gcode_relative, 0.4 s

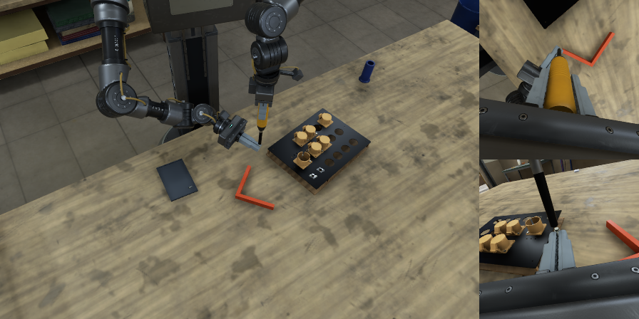R 544 62 104, 74 64 -18, 66 -76 0, 2. L 550 67 276, 0 0 -100, 91 -42 0, 30. Base. Camera 1242 -256 1047, -56 21 -80, 31 95 3

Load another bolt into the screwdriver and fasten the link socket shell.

T1 G91 G1 X0.6 Y0.0 Z0.5 A0.0 B0.0 C0.0 S0.3
T2 G91 G1 X1.0 Y0.0 Z-5.8 A0.0 B0.0 C0.0 S0.0
